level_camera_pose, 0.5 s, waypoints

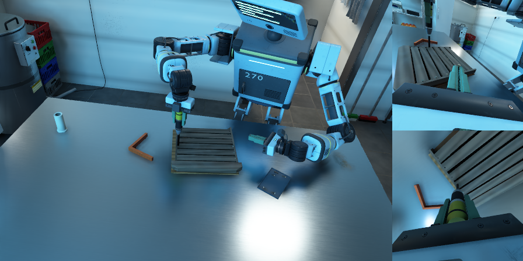R -19 759 1003, 0 100 0, 94 0 -35, 32. L 311 823 996, -83 15 53, 54 0 84, 2. Base. Camera 937, 5 63 78, 100 -7 0
R495690501500600500594500465032 L578706499417515553554500584002 B500500500

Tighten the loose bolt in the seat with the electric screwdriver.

R501679501500600500594500467015 L578706499417515553554500584003
